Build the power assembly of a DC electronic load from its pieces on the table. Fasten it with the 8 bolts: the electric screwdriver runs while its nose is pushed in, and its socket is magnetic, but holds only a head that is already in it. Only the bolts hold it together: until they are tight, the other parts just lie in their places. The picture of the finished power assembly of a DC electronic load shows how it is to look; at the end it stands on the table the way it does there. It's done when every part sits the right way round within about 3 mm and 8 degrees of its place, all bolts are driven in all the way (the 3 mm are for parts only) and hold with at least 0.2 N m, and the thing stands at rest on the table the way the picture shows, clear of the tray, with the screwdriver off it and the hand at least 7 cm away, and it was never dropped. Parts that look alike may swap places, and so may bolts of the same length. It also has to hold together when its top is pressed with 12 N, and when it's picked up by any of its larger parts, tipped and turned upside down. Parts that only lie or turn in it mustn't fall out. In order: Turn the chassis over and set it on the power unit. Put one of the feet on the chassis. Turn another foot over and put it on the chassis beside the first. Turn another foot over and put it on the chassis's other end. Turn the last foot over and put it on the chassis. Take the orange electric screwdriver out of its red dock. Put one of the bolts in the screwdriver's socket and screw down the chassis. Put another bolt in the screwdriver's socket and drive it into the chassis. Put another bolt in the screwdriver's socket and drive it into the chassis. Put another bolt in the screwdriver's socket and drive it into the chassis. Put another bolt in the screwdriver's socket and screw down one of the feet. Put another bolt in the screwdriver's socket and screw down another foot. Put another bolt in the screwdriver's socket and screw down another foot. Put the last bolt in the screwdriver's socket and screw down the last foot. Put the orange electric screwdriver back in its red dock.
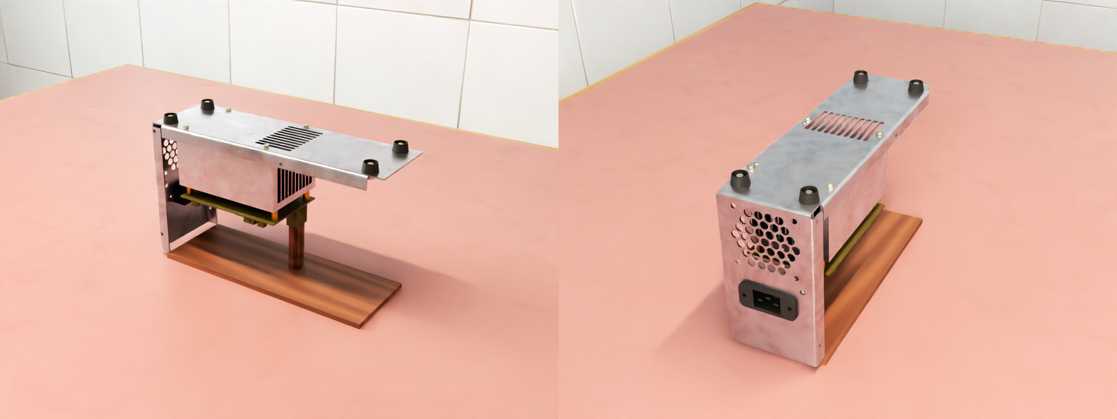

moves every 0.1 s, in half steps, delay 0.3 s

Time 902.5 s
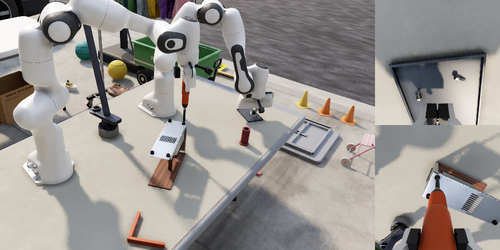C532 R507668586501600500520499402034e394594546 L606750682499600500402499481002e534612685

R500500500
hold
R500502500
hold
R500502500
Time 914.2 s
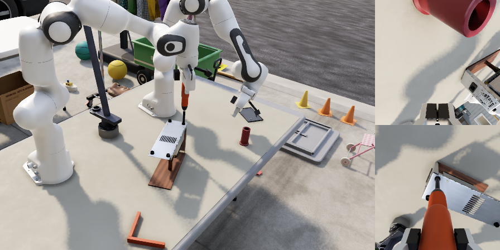C532 R506671586501600499520499402034e395594546 L568726631453575454488443419002e516600678

L465476448502480532500
L465476448502480532500
R500510500 L462478451503482533500
L461480452506482534500
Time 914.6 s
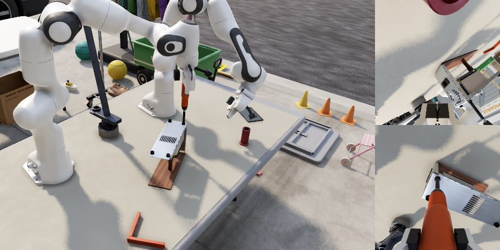C532 R506671586501600499520499402034e395594546 L561722620446565447515445418002e515599676

R499508498 L459480450506484534500
L460478448504484535500
L461478446504486535500
L464476447504486535500
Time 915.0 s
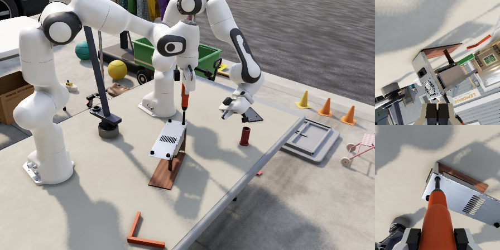C532 R507672586501600499520499402034e395594546 L553717609439553441538454420002e515599674

R500508500 L464476447507488535500
L465478451507488535500
L464478452507490535500
R498508501 L462478451505490536500
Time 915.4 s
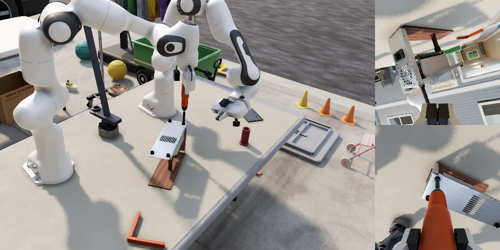C532 R506672585501600500520499402034e395594546 L545712598434539436556469423002e515600672

R498510501 L457482444506492534500
L452490444505494526500
L453496448503496518500
R500508500 L461504462
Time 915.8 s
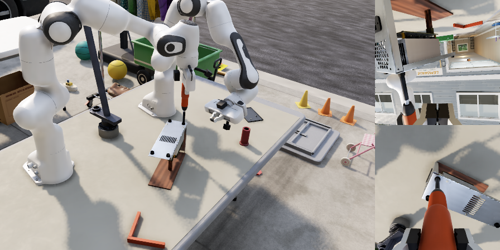C532 R506672586501600499519499402034e395594546 L537708587431525433567490427002e516601670

L476506478
L488504491
hold
L500500500500500500500
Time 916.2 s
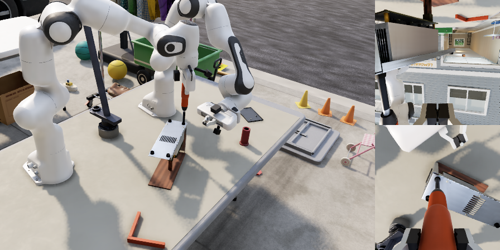C532 R506672586501600499520499402034e395594546 L528707578430519432569499428002e517602666

hold
hold
hold
hold
